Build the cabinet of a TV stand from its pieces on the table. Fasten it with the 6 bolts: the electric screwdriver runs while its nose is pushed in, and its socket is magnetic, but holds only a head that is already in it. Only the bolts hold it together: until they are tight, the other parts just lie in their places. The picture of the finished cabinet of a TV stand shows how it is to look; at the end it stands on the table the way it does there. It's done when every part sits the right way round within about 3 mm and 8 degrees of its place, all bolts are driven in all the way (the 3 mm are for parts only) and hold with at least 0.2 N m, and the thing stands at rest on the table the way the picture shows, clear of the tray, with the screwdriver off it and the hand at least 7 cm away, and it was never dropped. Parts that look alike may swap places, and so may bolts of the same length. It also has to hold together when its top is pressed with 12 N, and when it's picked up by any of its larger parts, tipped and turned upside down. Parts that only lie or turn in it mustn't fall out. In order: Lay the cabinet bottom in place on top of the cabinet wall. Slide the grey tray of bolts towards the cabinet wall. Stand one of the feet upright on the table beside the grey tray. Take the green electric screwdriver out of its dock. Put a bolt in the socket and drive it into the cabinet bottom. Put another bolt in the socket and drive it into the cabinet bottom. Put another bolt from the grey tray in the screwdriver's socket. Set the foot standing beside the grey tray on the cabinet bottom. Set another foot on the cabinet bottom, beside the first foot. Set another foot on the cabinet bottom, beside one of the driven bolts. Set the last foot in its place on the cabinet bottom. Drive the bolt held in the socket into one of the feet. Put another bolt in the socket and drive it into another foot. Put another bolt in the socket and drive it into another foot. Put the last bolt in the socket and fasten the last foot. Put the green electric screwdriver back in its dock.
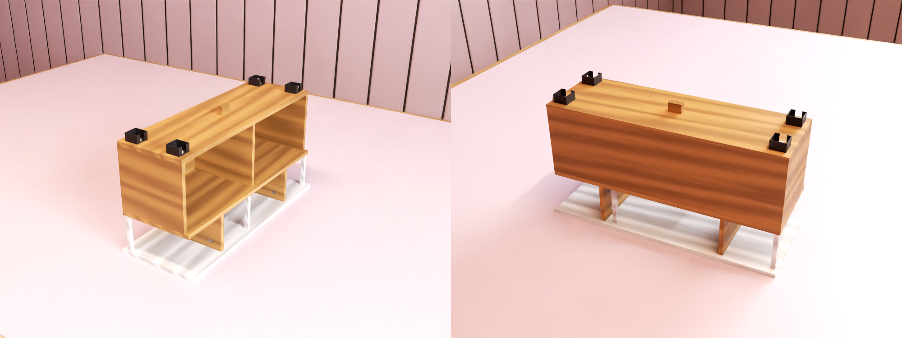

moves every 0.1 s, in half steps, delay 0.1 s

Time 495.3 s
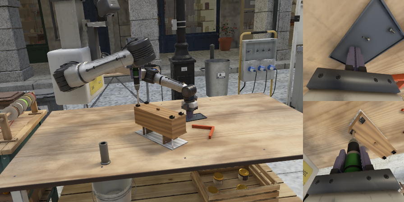C518 R473573593500600501600500500033e487528512 L552655637501600501574500432002e489591686

R500504500 L499470499
R500504500 L500446497499498501500
R500502500 L494432489493496507500
L477434464476490522500e504480507
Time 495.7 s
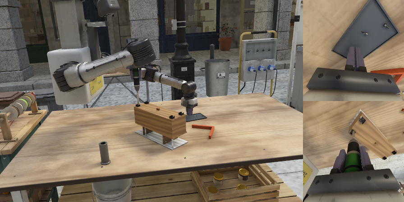C518 R473574593500600501600500500033e487529512 L552648636501600500574500433002e489589688

R501500501 L458448437458482535500
R500500500 L446464421446478542500
R497502500 L440480412440476545500
R499504499 L440490409436476544500
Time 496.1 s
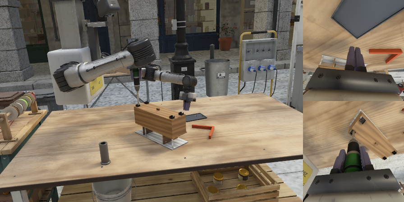C518 R473574593499600501600501500033e487529512 L543638623479593469582499443002e489588689

R499506499 L443494409433474541500
R500508500 L443496412431474537500
R499508501 L444498416431474534500
R499510499 L449500420433476530500
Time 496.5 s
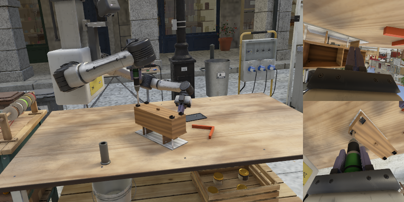C518 R473575593500600501600500500033e487529512 L532636604467560427591499459002e483602688

R497510497 L455500429437478525500e442578480
R499510499 L466500446451482517500
R500508500 L478502465468488511500
R500508500 L490502485485494505500
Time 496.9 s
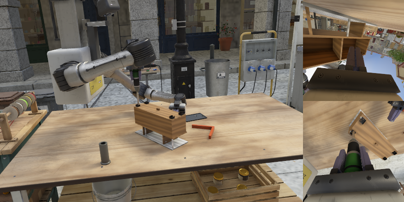C518 R473575593500600501600500500033e487529512 L524636591473522406596499472002e472617684

R497508500
R499508499
R501508499
R500508500
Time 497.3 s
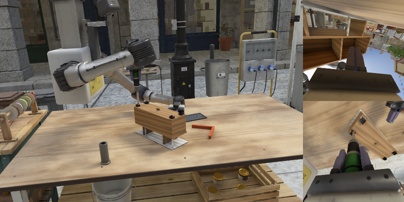C518 R473575593500600501600500500033e487529512 L523636590474517405596500473002e469620683

R499508501
R497508500
hold
hold
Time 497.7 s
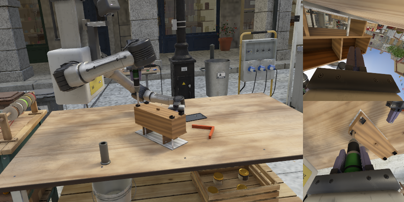C518 R473576593500600501600500500033e487530512 L523636590474517405596500473002e469620683

R500508500
hold
R497508500
R497508500
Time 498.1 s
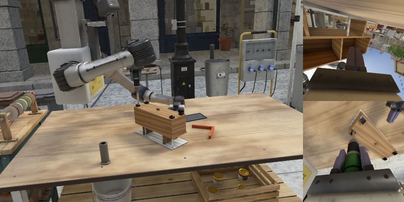C518 R473576593500600501600500500033e487530512 L523636590474517405596500473002e469620683

hold
R500508500
hold
hold
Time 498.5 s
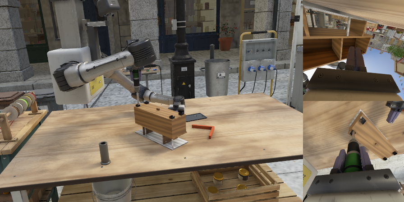C518 R473576593500600501600500500033e487530512 L523636590474517405596500473002e469620683

hold
hold
hold
R500508500
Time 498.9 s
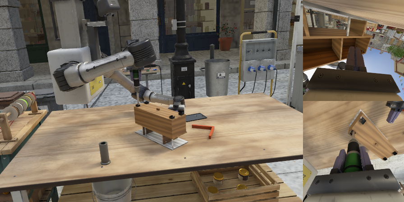C518 R473576593500600501600500500033e488530512 L523636590474517405596500473002e469620683

hold
hold
R499508499
hold
